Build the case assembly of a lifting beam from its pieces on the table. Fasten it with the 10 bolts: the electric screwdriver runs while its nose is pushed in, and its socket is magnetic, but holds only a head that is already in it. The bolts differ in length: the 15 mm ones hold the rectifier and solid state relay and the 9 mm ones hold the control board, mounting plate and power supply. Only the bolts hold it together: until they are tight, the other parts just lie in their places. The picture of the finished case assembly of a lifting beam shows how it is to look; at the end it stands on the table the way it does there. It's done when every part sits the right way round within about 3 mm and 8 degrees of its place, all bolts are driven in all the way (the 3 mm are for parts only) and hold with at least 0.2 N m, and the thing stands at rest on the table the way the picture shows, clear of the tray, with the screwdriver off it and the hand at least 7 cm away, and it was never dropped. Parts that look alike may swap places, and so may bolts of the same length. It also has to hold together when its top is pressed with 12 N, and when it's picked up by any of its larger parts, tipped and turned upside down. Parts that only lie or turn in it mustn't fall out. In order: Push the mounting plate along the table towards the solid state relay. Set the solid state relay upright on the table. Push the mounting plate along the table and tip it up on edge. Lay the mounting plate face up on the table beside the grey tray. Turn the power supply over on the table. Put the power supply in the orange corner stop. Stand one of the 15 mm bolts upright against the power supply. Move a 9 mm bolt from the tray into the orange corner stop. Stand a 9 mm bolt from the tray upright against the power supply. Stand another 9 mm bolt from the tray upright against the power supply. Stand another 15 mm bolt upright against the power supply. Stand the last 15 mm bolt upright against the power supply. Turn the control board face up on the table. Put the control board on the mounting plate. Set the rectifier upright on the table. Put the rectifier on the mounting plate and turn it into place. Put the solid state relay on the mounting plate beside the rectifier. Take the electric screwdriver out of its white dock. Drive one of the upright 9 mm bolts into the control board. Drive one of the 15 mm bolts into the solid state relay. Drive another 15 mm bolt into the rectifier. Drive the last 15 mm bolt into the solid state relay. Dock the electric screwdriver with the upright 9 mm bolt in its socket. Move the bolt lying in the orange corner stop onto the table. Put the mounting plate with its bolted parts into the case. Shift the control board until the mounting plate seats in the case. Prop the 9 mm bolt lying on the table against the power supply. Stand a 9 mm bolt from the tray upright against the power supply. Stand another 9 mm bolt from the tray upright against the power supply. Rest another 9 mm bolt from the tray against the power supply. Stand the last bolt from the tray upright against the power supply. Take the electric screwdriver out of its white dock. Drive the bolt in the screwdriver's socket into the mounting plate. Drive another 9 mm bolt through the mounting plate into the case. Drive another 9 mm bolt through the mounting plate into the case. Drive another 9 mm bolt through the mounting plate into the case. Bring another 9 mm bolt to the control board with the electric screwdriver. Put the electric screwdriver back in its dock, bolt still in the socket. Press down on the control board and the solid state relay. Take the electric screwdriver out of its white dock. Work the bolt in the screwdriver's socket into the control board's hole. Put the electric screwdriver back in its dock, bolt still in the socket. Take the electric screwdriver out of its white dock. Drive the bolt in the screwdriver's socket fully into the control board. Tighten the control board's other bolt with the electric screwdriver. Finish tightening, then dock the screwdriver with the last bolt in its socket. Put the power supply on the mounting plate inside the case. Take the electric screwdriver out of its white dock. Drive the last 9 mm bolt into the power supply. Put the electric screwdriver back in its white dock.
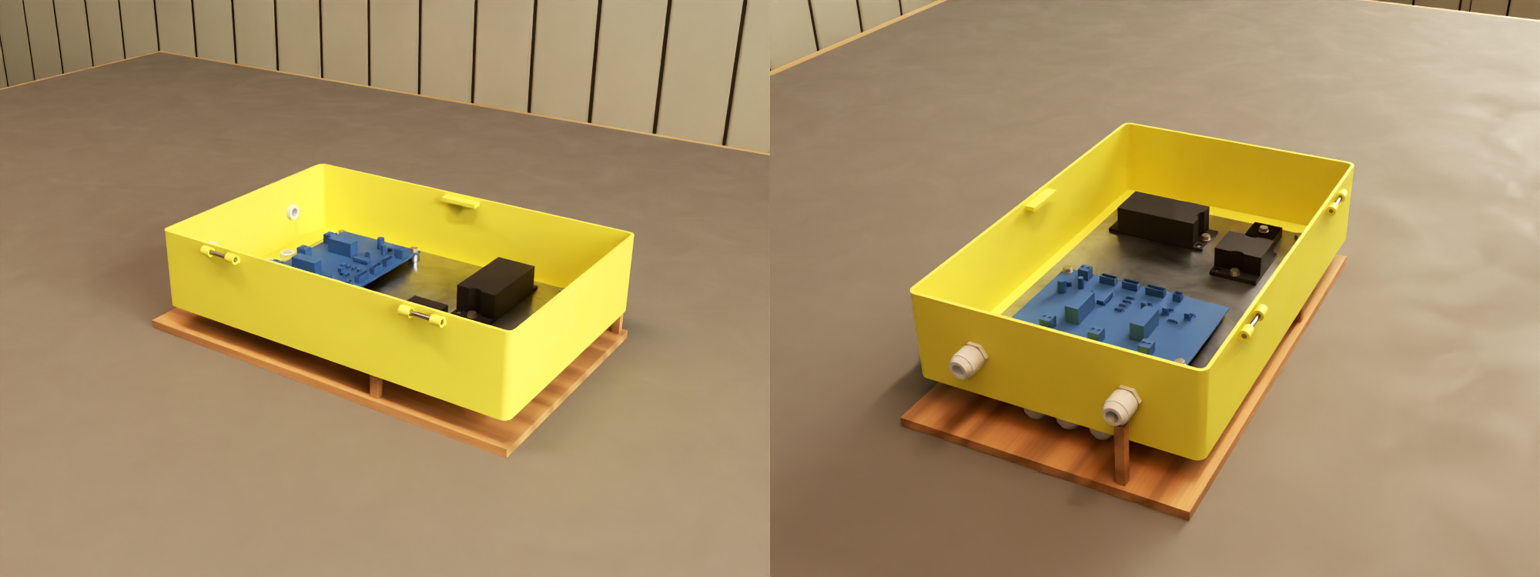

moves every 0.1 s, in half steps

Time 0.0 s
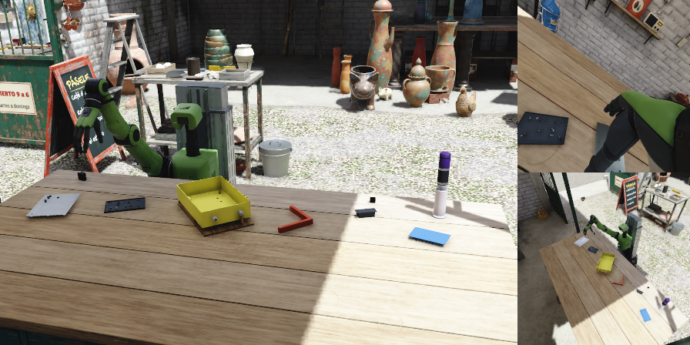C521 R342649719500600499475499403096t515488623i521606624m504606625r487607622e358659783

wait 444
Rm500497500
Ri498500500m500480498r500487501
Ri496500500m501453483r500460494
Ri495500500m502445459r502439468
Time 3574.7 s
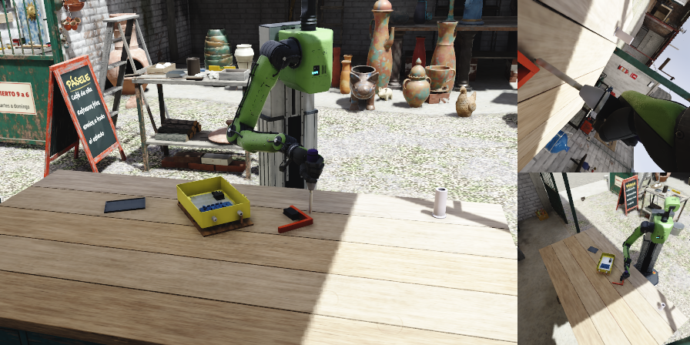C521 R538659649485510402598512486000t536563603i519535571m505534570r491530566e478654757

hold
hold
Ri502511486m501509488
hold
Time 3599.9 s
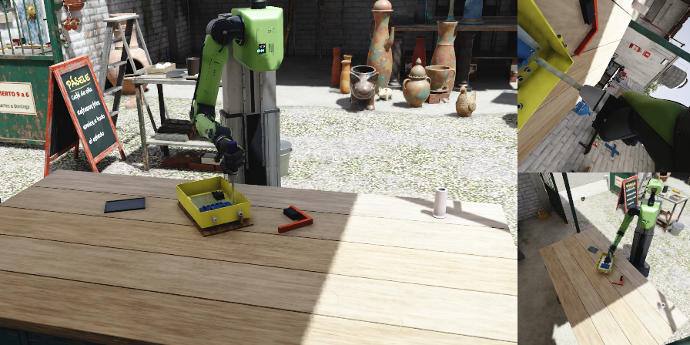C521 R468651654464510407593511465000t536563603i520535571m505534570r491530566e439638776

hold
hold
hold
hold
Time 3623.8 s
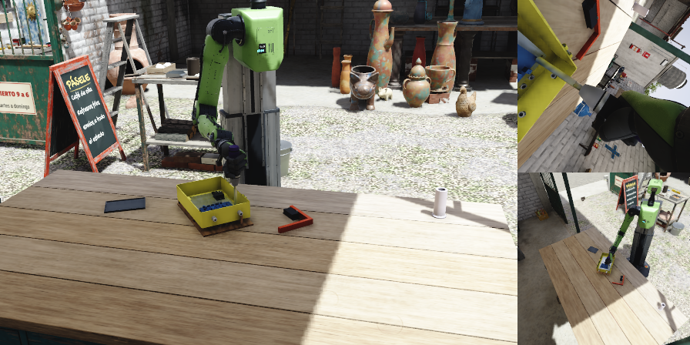C521 R470655655465510407593510466000t536563603i520535571m505534570r491531566e441639777

hold
hold
hold
hold
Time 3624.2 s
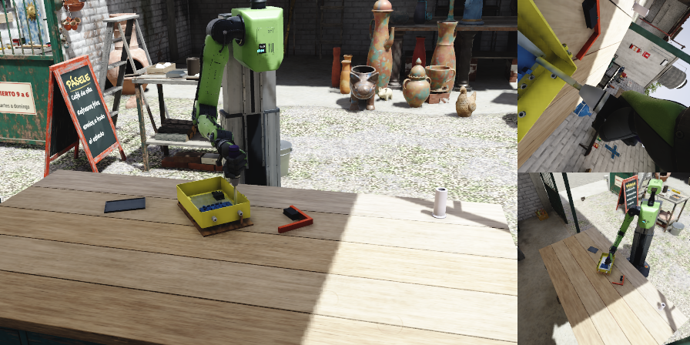C521 R470655655465510407593510466000t536563603i520535571m505534570r491531566e441639777

hold
Rm501509489
hold
Rr499510487
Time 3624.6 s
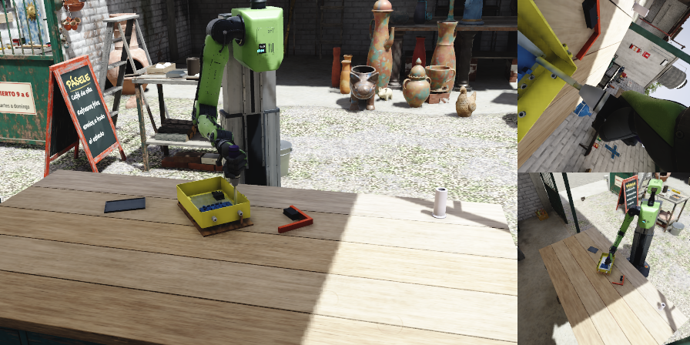C521 R470655655465510407593510466000t536563603i520535571m506534570r491530566e441639777

hold
hold
hold
Rm500509488
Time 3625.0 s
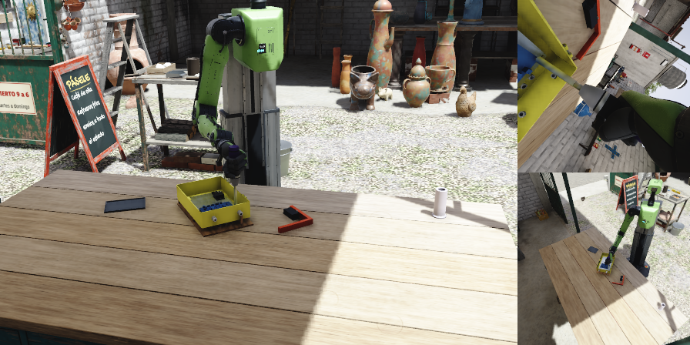C521 R470655655465510407593510466000t536563603i520535571m506534570r491530566e441639777

hold
hold
Rm499509489
hold
hold
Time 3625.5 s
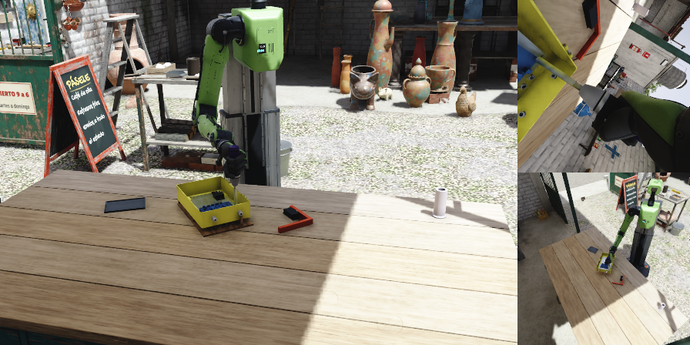C521 R470655655465510407593510466000t536563603i520535571m505534570r491530566e441639777

hold
Rr498510487
R500498500
R499498498
R499498498
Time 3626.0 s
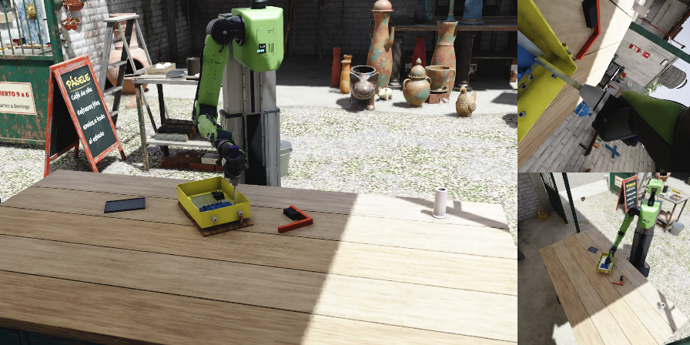C521 R470655655465511407593510466000t536563603i520535571m505534570r490530566e442639776

hold
Rt498503498r499510487
hold
hold
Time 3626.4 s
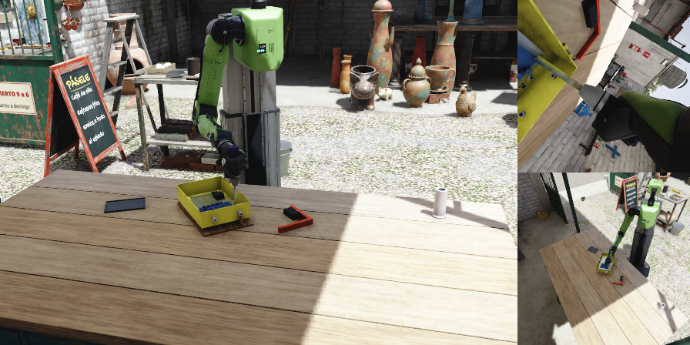C521 R470655654464511407593510465000t536563603i520535571m505534570r491530566e442639776

R500498500m500509489r500511487
Rt499502499
hold
hold
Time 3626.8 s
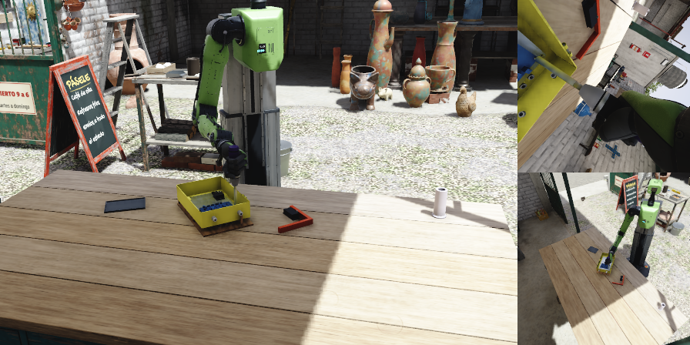C521 R470655654464511407593510465000t536563603i520535571m505534570r491531566e442639776

hold
hold
hold
hold
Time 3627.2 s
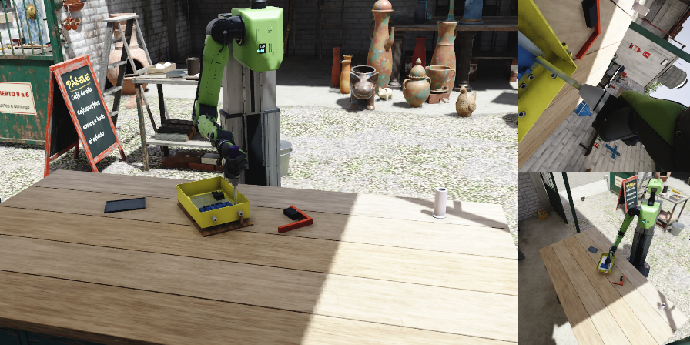C521 R470655654464511407593510465000t536563603i520535571m505534570r491531566e442639776

hold
Ri502511486r499510487
hold
hold
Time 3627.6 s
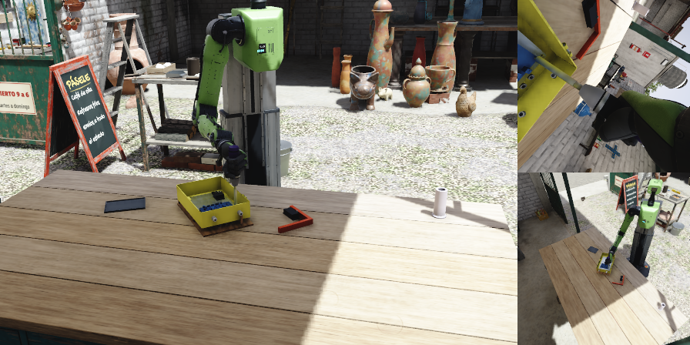C521 R470655654464511407593510465000t536563603i520535571m505534570r491531566e442639776

hold
Rm501509488
hold
hold
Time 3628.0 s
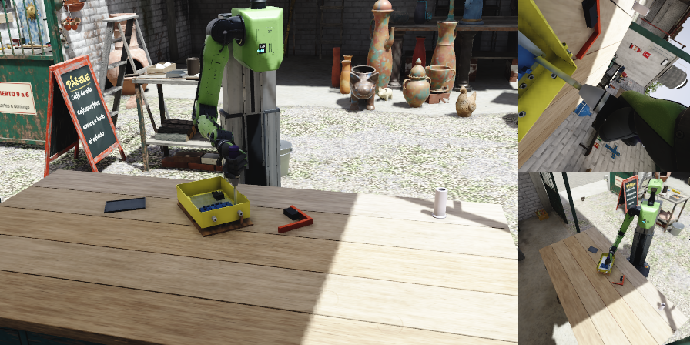C521 R470655654464511407593510466000t536563603i520535571m506534570r491531566e442639776

hold
hold
Rm500509488
hold
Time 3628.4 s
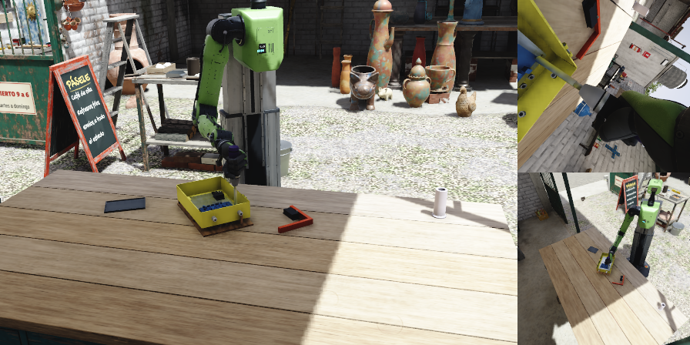C521 R470655654464511407593510466000t536563603i520535571m506534570r491531566e442639776

Ri501510486
Rm499509489
hold
Rt498503499
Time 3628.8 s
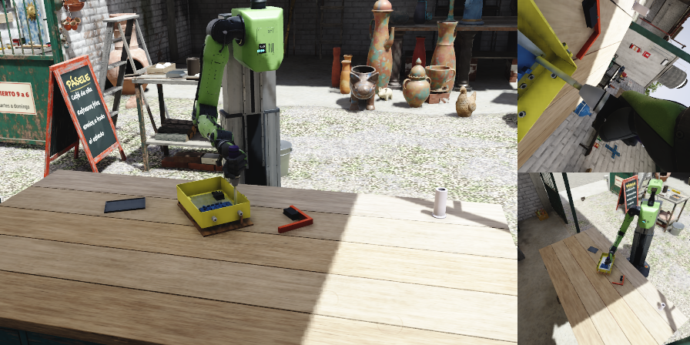C521 R470655654464511407593510466000t536563603i519535571m505534570r491531566e442639776

hold
Rt498504498
hold
Rt498505497
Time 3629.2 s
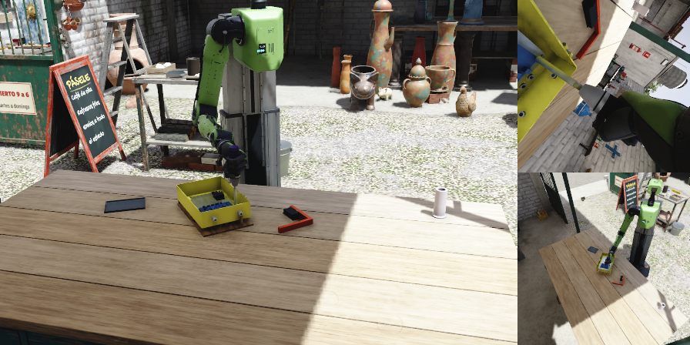C521 R470655654464511407593510465000t535563603i519535571m505534570r491531566e442639776

hold
Rt498505497
Ri502510485m500509488r499510486
Rt498506497
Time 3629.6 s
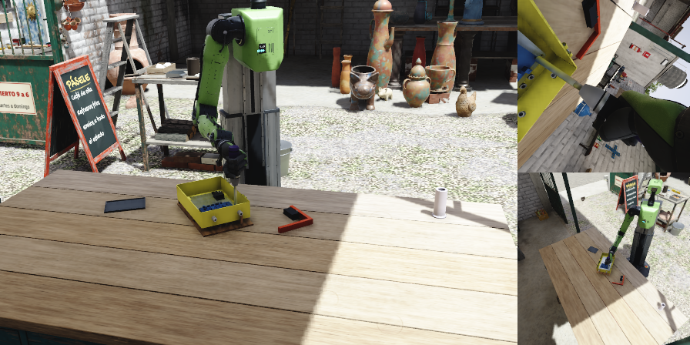C521 R470655654464511407593510465000t535564602i519535571m505534570r491531566e442639776

hold
Rt497506497
hold
R499498498t497506496
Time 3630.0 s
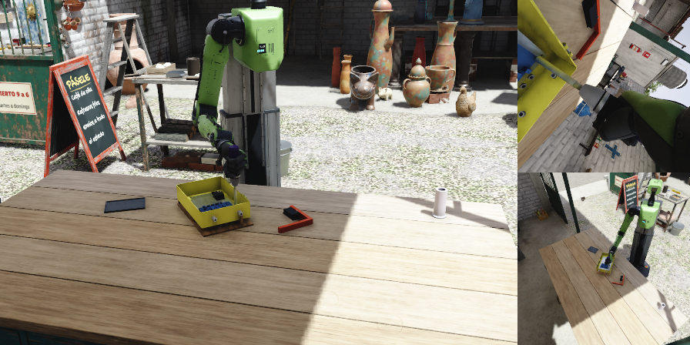C521 R470655654464511407593510466000t535564603i519536571m505534570r491530566e442639776

Rt497507496
R498498496
Rt498507496
Rt498507495
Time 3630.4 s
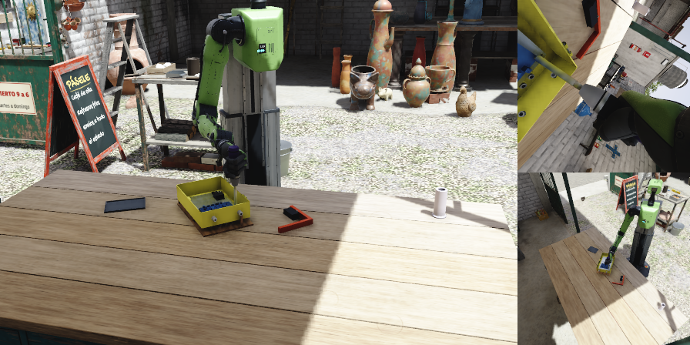C521 R469655654464511407593510465000t535564603i519536571m505534570r491530566e442639776

hold
hold
hold
hold
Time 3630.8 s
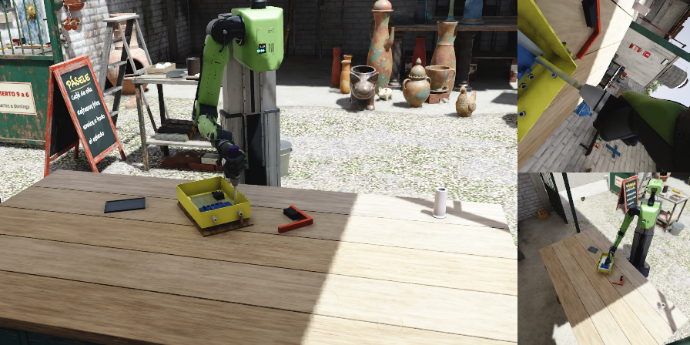C521 R469655654464511407593510465000t535565602i519536571m505534570r491530566e442639776

Rt497507495
hold
hold
Rt498507496
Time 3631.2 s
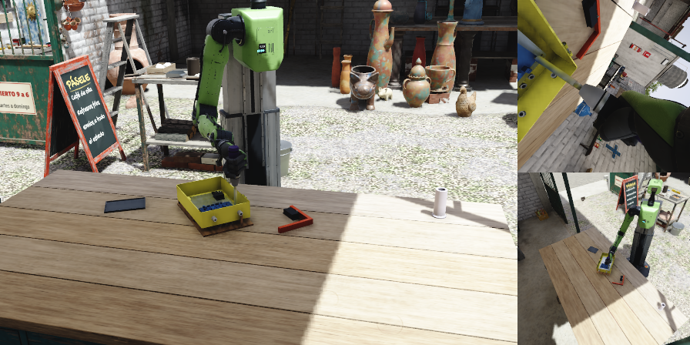C521 R469655654464511407593510465000t534565601i519536571m505534570r491530566e442639776

hold
hold
Ri503510485
hold
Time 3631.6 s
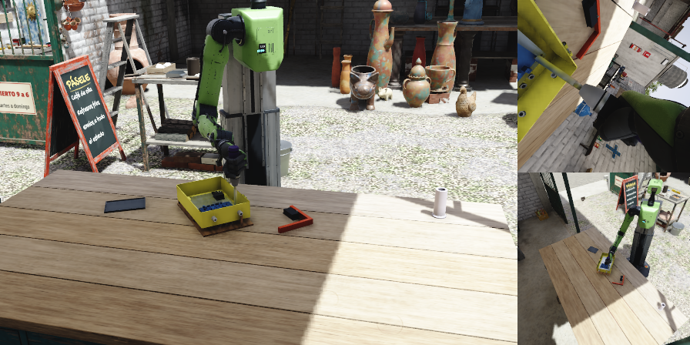C521 R469655654464511407593510465000t535565602i520536571m505534570r491530566e442639776

Rt497508496
Rt498503499
Rt499501499
Rt499501499i502510485
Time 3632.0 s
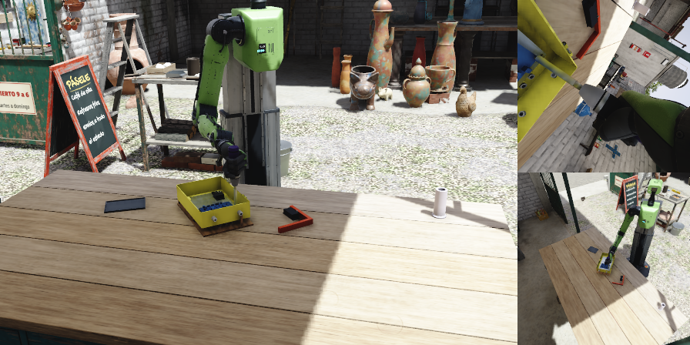C521 R469655654464511407593510465000t535563603i520535571m505534570r491530566e442639776

hold
Rm500509488
hold
hold
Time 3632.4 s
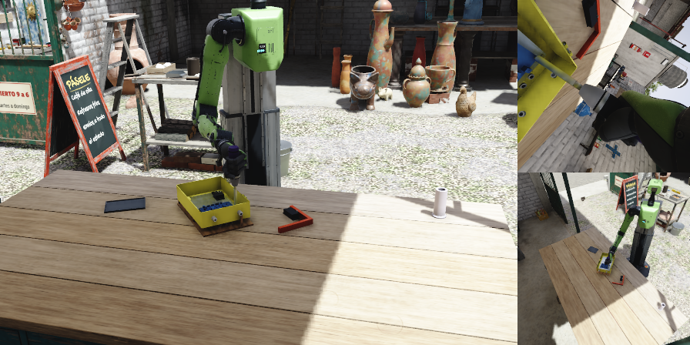C521 R469655654464511407593510465000t536563603i520535571m506534570r491530566e442639776

hold
hold
hold
hold
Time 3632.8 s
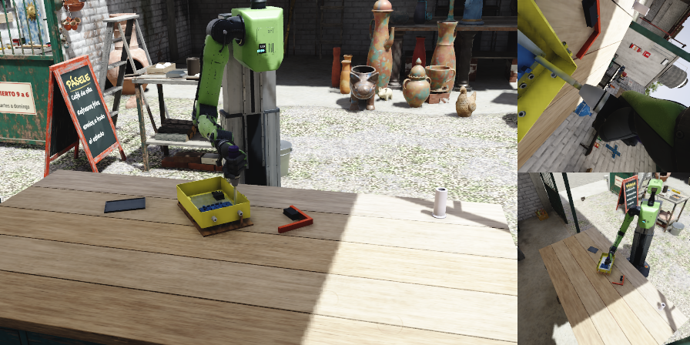C521 R469655654464511407593510465000t536563603i520535571m506534570r491530566e442639776

hold
hold
hold
hold
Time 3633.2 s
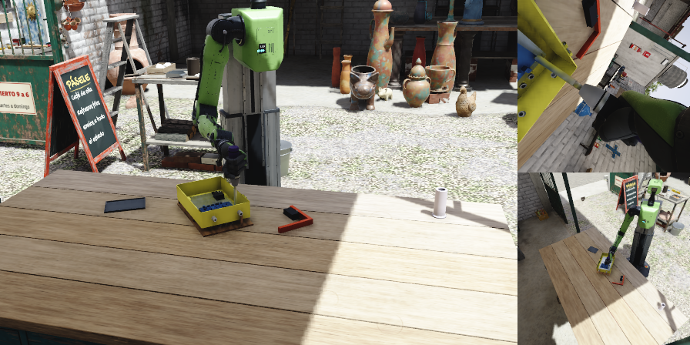C521 R469655654464511407593510465000t536563603i520535571m506534570r491530566e442639776

hold
Ri501510485
Rt498504498
hold
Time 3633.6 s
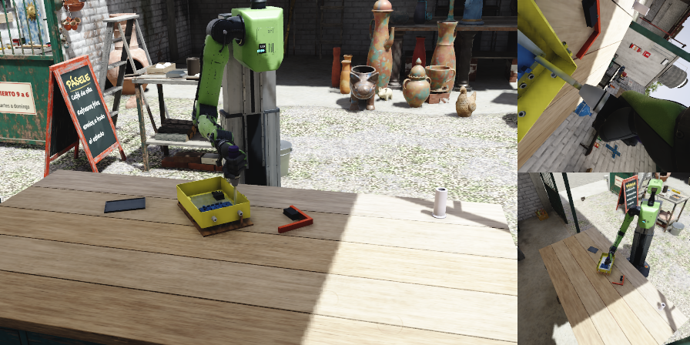C521 R469655654464511407593510465000t535563603i520535571m506534570r491530566e442639776

hold
Rt498504498
Rt498505498
hold
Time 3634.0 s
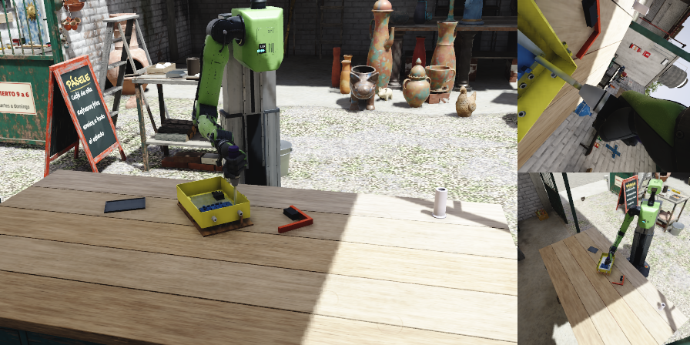C521 R469655654464511407593510465000t535563603i519535571m506534570r491530566e442639776

Rt498505497
Rt498506497i502510485
Rt497506496
hold
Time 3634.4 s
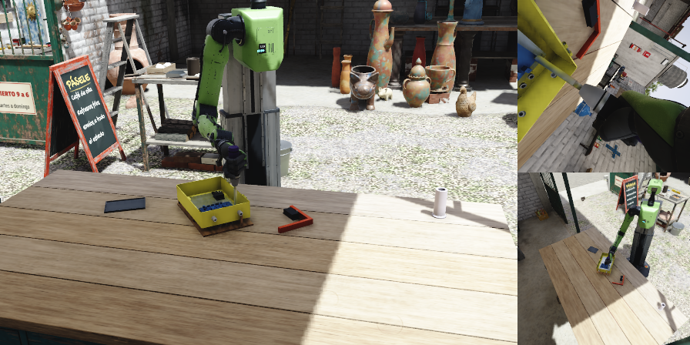C521 R469655654464511407593510465000t535564603i520536571m506534570r491530566e442639776

Rt497506496
hold
Rt498506496
Rt498507496
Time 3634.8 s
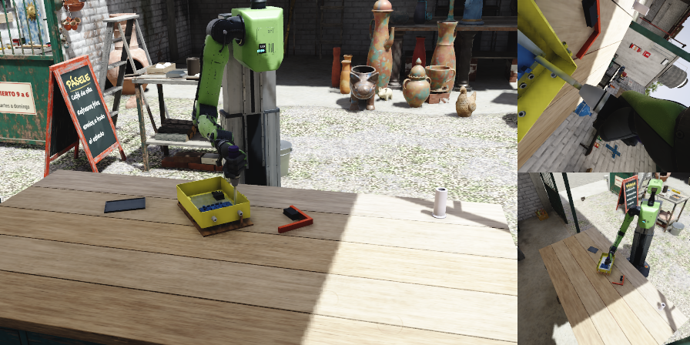C521 R469655654464511407593510465000t535564602i520536571m506534570r491530566e442639776

hold
hold
hold
hold
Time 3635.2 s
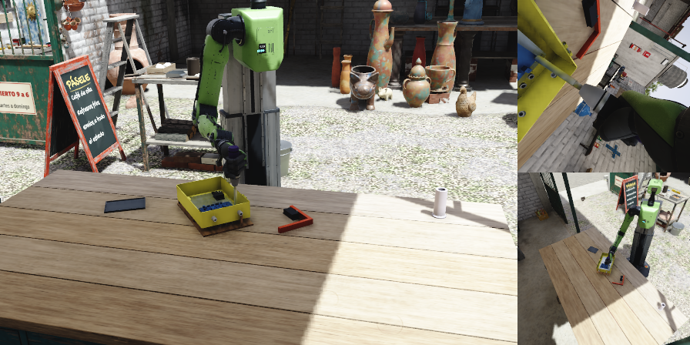C521 R469655654464511407593510465000t535564602i520536571m506534570r491530566e442639776

Rt497507495
hold
Rt497508495
hold
